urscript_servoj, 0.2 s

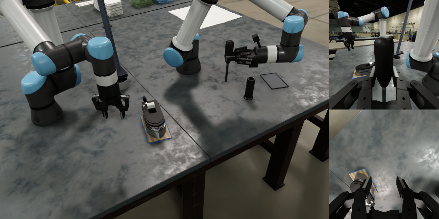R joints 12 -1 112 111 90 47, 479 -194 206, 0 0 -100, -57 -82 1, 57. L joints -30 26 90 28 65 1, 462 380 268, -56 -82 -4, -82 57 0, 35. Camera 1306 -400 865, -70 36 -62, 49 87 -5
servoj([0.2082, -0.0186, 1.9603, 1.9409, 1.5697, 0.8195]) # right
rq_move(86) # right
servoj([-0.5281, 0.4508, 1.5638, 0.4910, 1.1329, 0.0204]) # left
rq_move(150) # left

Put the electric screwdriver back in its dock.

servoj([0.1154, -0.0205, 2.0149, 1.9936, 1.5704, 0.7262]) # right
servoj([-0.5859, 0.5042, 1.4586, 0.4298, 1.1962, 0.0154]) # left
rq_move(179) # left
